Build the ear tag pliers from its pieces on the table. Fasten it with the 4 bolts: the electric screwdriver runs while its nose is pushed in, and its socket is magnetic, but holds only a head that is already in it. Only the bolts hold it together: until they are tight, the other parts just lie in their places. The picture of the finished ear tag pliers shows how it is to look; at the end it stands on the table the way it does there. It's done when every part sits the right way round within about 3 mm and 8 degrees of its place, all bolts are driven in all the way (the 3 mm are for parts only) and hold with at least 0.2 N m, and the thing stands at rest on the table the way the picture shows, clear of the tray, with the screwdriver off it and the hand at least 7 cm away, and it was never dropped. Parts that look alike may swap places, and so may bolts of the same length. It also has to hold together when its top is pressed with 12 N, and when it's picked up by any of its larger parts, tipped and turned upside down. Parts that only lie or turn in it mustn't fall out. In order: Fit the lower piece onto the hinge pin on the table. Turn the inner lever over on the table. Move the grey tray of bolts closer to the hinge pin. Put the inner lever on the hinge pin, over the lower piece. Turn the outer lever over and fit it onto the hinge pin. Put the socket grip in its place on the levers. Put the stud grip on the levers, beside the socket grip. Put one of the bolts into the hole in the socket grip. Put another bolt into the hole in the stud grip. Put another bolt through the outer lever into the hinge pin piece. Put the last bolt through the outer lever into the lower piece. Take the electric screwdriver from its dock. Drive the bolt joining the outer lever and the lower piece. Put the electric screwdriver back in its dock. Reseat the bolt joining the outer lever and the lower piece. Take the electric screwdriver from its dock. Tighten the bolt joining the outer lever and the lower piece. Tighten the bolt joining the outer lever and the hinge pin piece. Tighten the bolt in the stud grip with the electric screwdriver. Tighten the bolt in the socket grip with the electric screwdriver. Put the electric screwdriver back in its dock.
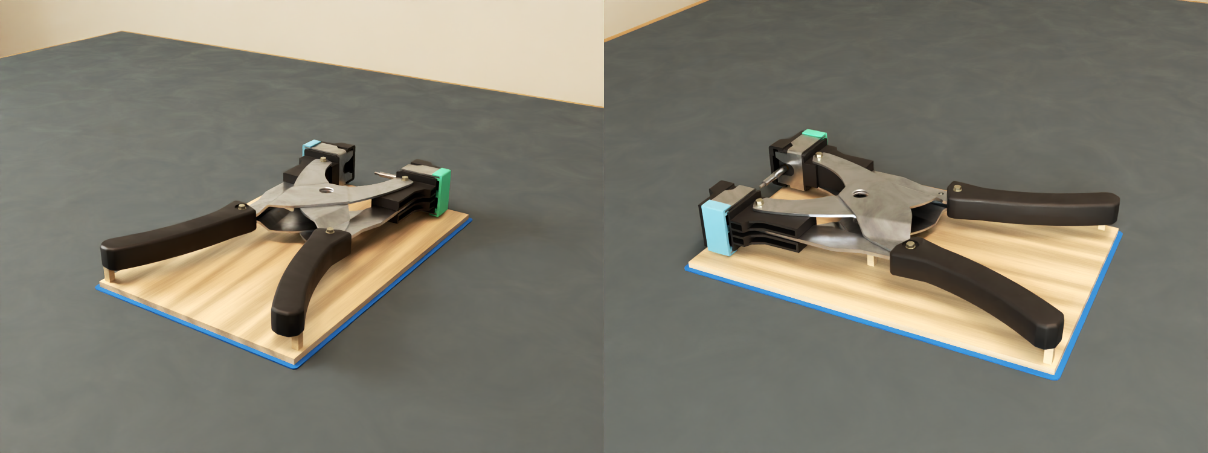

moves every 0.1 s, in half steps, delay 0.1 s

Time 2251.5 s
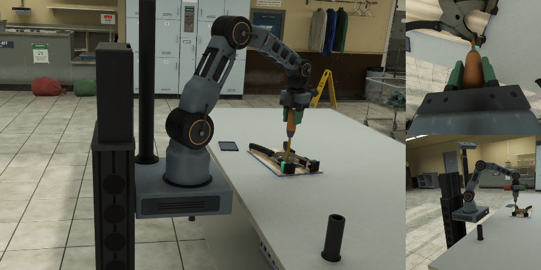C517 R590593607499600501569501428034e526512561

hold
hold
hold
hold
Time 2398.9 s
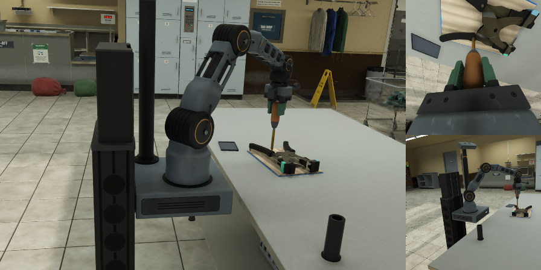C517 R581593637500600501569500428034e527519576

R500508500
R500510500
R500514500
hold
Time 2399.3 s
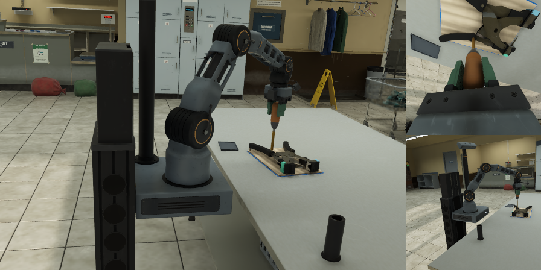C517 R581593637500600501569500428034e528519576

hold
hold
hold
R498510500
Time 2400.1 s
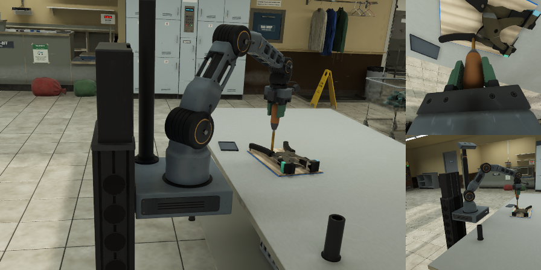C517 R581594637500600501570500428034e528519576

hold
R500510500
hold
R500510500
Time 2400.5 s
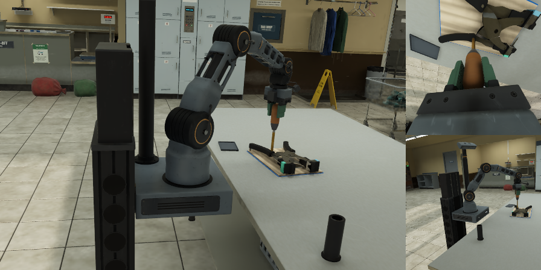C517 R581595637500600501569500428034e528519576

hold
R498510498
hold
hold
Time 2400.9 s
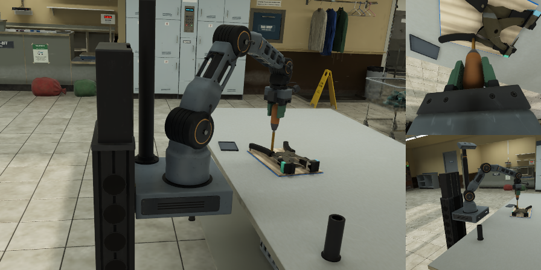C517 R581595637500600501569500428034e528519576

R500510500
hold
hold
hold
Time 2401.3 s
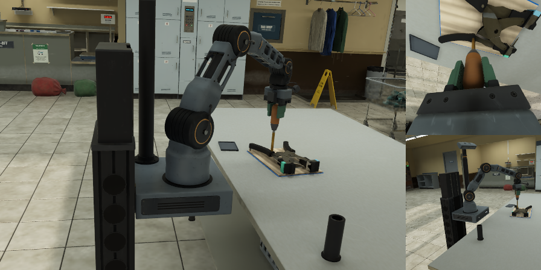C517 R581595637500600501569500428034e528519576

hold
hold
R500510500
hold
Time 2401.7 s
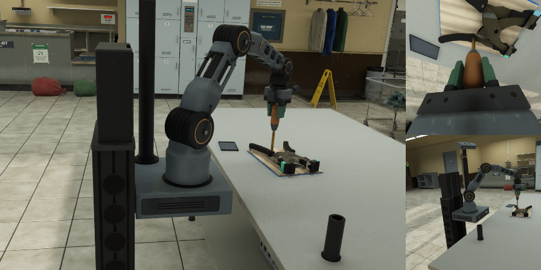C517 R581595637500600501569500428034e528519576

R500512500
hold
hold
hold
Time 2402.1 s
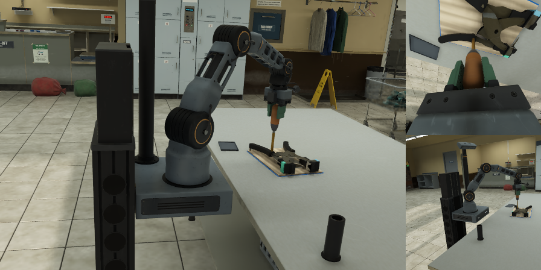C517 R581595637500600501569500428034e528519576

hold
R498512500
hold
hold
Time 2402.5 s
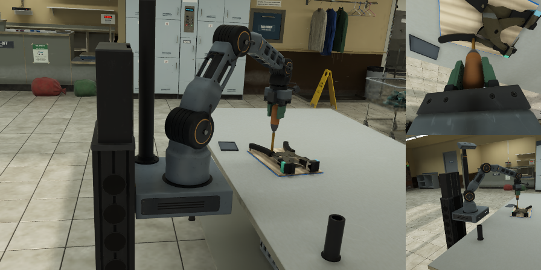C517 R581596637500600501569500428034e528519576

hold
R500512500
hold
hold
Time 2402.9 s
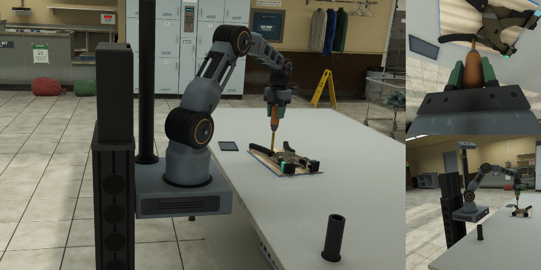C517 R581596637501600501570500428034e528519576

hold
hold
hold
hold
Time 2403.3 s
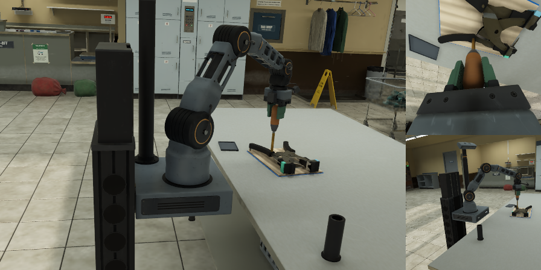C517 R581596637500600501570500429034e528519576

hold
hold
hold
hold
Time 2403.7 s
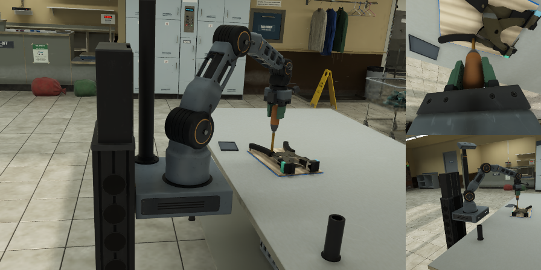C517 R581596637500600501570500428034e528519576

hold
hold
hold
hold
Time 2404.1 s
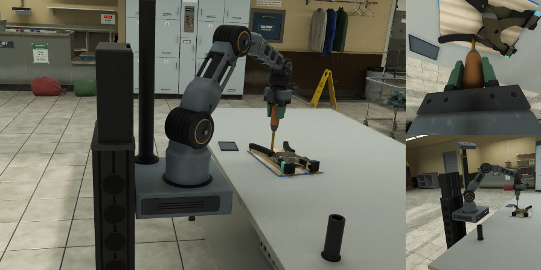C517 R581596637500600501570500428034e528519576

hold
hold
hold
hold
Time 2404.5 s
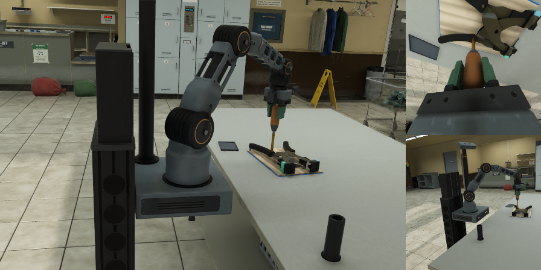C517 R581596637500600501570500428034e528519576

hold
hold
hold
hold
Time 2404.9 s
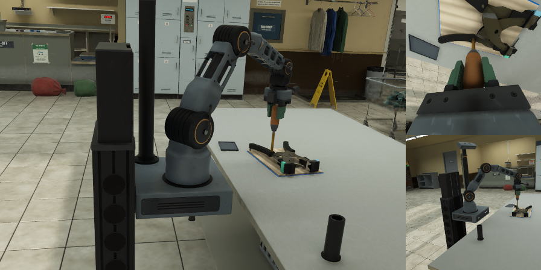C517 R581596637500600501570500428034e528519576

hold
hold
hold
hold
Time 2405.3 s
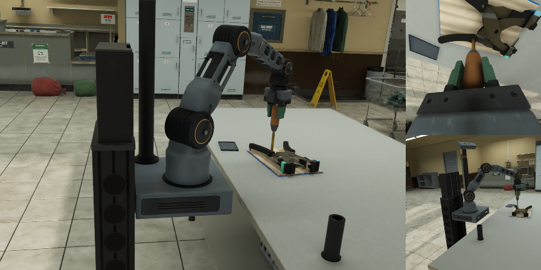C517 R581596637500600501570500428034e528519576

hold
hold
hold
hold
